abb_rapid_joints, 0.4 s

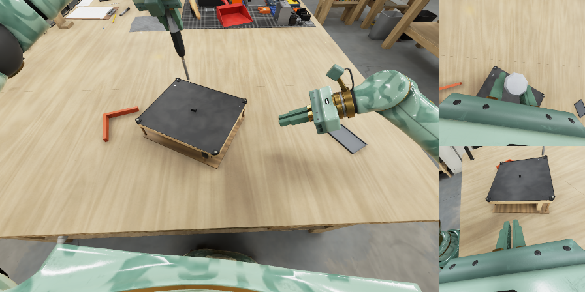R joints 57 52 -48 104 -93 73 -73, 505 -143 919, 8 81 -58, 100 -8 1, 6. L joints 106 27 -76 66 103 -95 66, 716 189 1059, 48 -11 -87, -4 -99 10, 28. Torso joints 254. Base. Camera 172 7 1275, 54 5 -84, 9 -100 0
T_ROB_R: MoveAbsJ [56.9,52.3,-47.5,104.2,-93.2,72.8,-73.0], vmax, fine, tool0;
T_ROB_R: g_MoveTo 6.2;
T_ROB_L: MoveAbsJ [105.6,27.5,-75.7,65.9,102.9,-94.8,65.6], vmax, fine, tool0;
T_ROB_L: g_MoveTo 28.3;
Set_torso [254.0];
Set_base [0.0,0.0,0.0];

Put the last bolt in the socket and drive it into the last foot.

T_ROB_R: MoveAbsJ [56.8,52.3,-47.5,104.2,-93.1,72.8,-73.0], vmax, fine, tool0;
T_ROB_R: g_MoveTo 8.1;
T_ROB_L: MoveAbsJ [106.1,20.7,-75.1,46.8,97.7,-92.3,51.5], vmax, fine, tool0;
T_ROB_L: g_MoveTo 0.0;
